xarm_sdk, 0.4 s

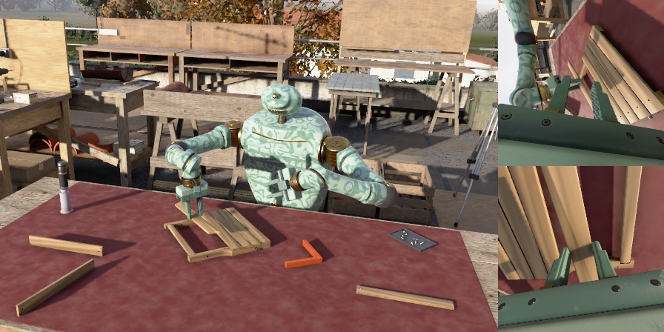R 610 -133 74, -8 5 -100, 88 -47 -9, 34. L 502 116 187, -11 -88 -47, 25 43 -87, 32. Base. Camera 1915 787 826, -83 -44 -33, -48 88 3
right.set_servo_cartesian([610.2, -132.5, 73.8, -174.8, -0.2, 61.7])
right.set_gripper_position(262)
left.set_servo_cartesian([502.3, 115.9, 187.5, -118.5, 9.7, 167.5])
left.set_gripper_position(249)
base.move(0.0, 0.0, 0.0)

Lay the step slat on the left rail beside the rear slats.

right.set_servo_cartesian([619.2, -66.1, 64.3, -174.1, 0.1, 56.4])
right.set_gripper_position(187)
left.set_servo_cartesian([502.3, 116.1, 187.5, -118.5, 9.7, 167.5])
